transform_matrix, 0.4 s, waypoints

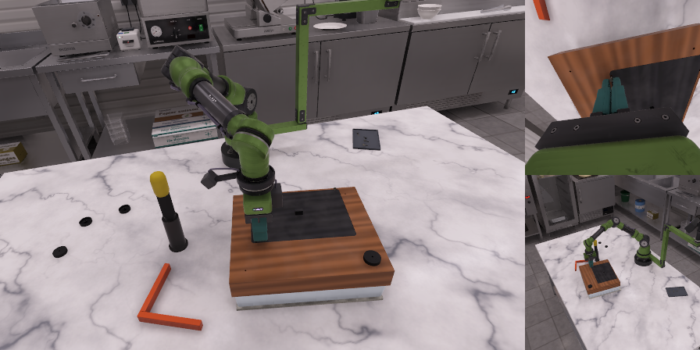R 497 -53 126, -1 0 -100, -98 18 0, 6. Camera 941 -127 592, -80 16 -58, 23 97 -5
matrix: -0.181 -0.983 -0.005 0.497 -0.983 0.181 -0.002 -0.053 0.003 0.005 -1.000 0.126; gripper: 0.006

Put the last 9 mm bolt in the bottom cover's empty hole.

matrix: -0.181 -0.983 -0.005 0.497 -0.983 0.181 -0.002 -0.053 0.003 0.005 -1.000 0.124; gripper: 0.003
